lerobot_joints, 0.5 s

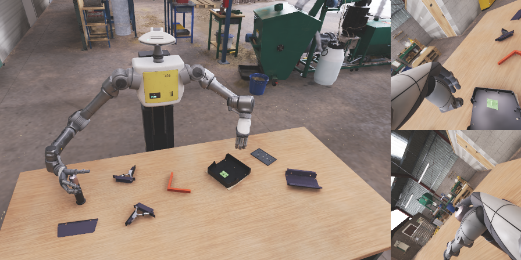R joints -3 47 17 85 132 -49 8, 575 -493 932, 34 94 1, 94 -34 0, 104, tips 9 -10 133, 25 113 135, 6 113 135, -12 113 132. L joints 29 52 -10 121 59 -89 18, 611 327 1017, 0 0 -100, -90 43 0, 22, tips 15 -32 134, 25 -70 135, 7 -70 135, -12 -70 132. Torso joints 730. Base. Camera 1578 -246 1892, -77 26 -58, 29 96 4
{"right_j1.pos": -2.8, "right_j2.pos": 47.5, "right_j3.pos": 16.8, "right_j4.pos": 85.1, "right_j5.pos": 131.5, "right_j6.pos": -49.1, "right_j7.pos": 7.9, "right_grip.pos": 100, "right_thumb_x.pos": 8.7, "right_thumb_y.pos": -10.1, "right_thumb_z.pos": 133.0, "right_index_x.pos": 25.2, "right_index_y.pos": 112.5, "right_index_z.pos": 134.8, "right_middle_x.pos": 6.1, "right_middle_y.pos": 113.1, "right_middle_z.pos": 135.4, "right_ring_x.pos": -11.8, "right_ring_y.pos": 112.7, "right_ring_z.pos": 131.7, "left_j1.pos": 29.3, "left_j2.pos": 52.4, "left_j3.pos": -9.7, "left_j4.pos": 121.2, "left_j5.pos": 58.7, "left_j6.pos": -88.7, "left_j7.pos": 17.8, "left_grip.pos": 21, "left_thumb_x.pos": 15.4, "left_thumb_y.pos": -31.7, "left_thumb_z.pos": 134.4, "left_index_x.pos": 24.9, "left_index_y.pos": -69.5, "left_index_z.pos": 135.3, "left_middle_x.pos": 6.6, "left_middle_y.pos": -69.6, "left_middle_z.pos": 135.3, "left_ring_x.pos": -11.7, "left_ring_y.pos": -70.2, "left_ring_z.pos": 131.6, "t1.pos": 730.1, "forward.pos": 0.0, "left.pos": 0.0, "turn_left.pos": 0.0}

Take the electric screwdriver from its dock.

{"right_j1.pos": -2.8, "right_j2.pos": 47.6, "right_j3.pos": 14.1, "right_j4.pos": 88.0, "right_j5.pos": 131.4, "right_j6.pos": -45.0, "right_j7.pos": 8.5, "right_grip.pos": 100, "right_thumb_x.pos": 8.4, "right_thumb_y.pos": -9.7, "right_thumb_z.pos": 133.3, "right_index_x.pos": 25.2, "right_index_y.pos": 112.7, "right_index_z.pos": 134.9, "right_middle_x.pos": 6.1, "right_middle_y.pos": 113.2, "right_middle_z.pos": 135.4, "right_ring_x.pos": -11.7, "right_ring_y.pos": 112.8, "right_ring_z.pos": 131.7, "left_j1.pos": 29.2, "left_j2.pos": 52.4, "left_j3.pos": -9.7, "left_j4.pos": 121.1, "left_j5.pos": 58.7, "left_j6.pos": -88.6, "left_j7.pos": 17.8, "left_grip.pos": 21, "left_thumb_x.pos": 15.5, "left_thumb_y.pos": -31.4, "left_thumb_z.pos": 134.3, "left_index_x.pos": 25.1, "left_index_y.pos": -69.8, "left_index_z.pos": 135.3, "left_middle_x.pos": 6.6, "left_middle_y.pos": -69.2, "left_middle_z.pos": 135.3, "left_ring_x.pos": -11.7, "left_ring_y.pos": -70.3, "left_ring_z.pos": 131.6, "t1.pos": 730.1, "forward.pos": 0.0, "left.pos": -0.2, "turn_left.pos": 0.0}
